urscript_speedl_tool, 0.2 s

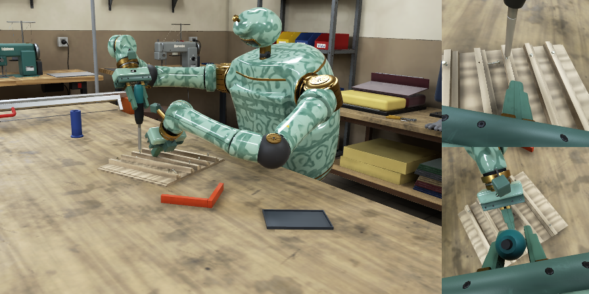R -249 255 1418, 33 82 -46, -81 0 -59, 30. L -200 402 1392, -42 69 58, 82 1 58, 0. Base. Camera 439, 0 26 96, 100 -2 0

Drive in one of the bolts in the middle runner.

speedl(in_tool([-0.007, -0.001, 0.017, 0.00, 0.00, 0.00]), a=5) # right
rq_move(252) # right
speedl(in_tool([0.000, 0.000, 0.000, 0.00, 0.00, 0.00]), a=5) # left
rq_move(255) # left
set_base([0.000, 0.000, 0.00])
